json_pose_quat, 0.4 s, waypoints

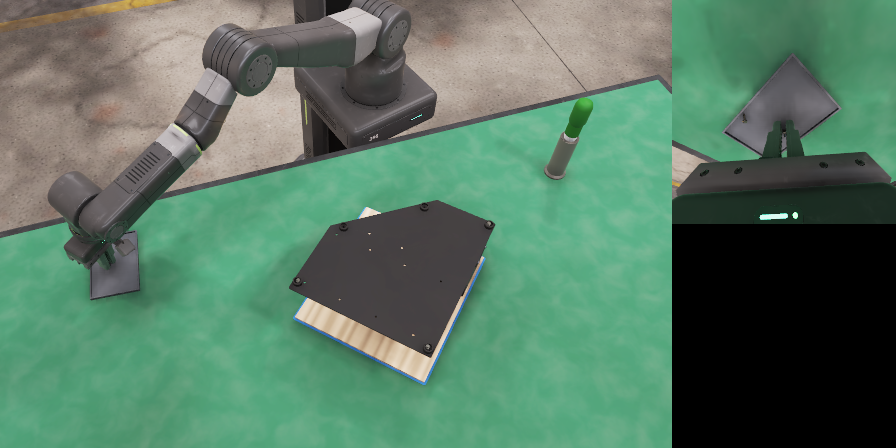R 199 -747 19, -11 -5 -99, 50 -87 -1, 6. Camera 996 -699 1057, -49 31 -81, 53 85 0
{"arm": {"position": [0.199, -0.747, 0.019], "rotation": [0.013, 0.964, 0.258, -0.058], "gripper": 0.006}}

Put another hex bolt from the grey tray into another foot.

{"arm": {"position": [0.270, -0.626, 0.092], "rotation": [-0.051, 0.946, 0.310, 0.073], "gripper": 0.005}}
